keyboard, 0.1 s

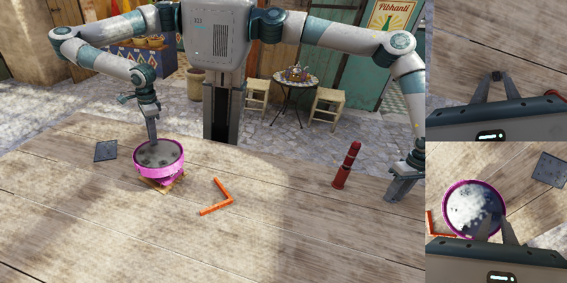R -229 551 766, 0 100 0, -45 0 89, 27. L 691 686 595, -1 100 0, -99 -1 -14, 36. Base. Camera 698, 1 59 81, 100 -2 0

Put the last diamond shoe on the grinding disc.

R> a11 r11 w7 q4
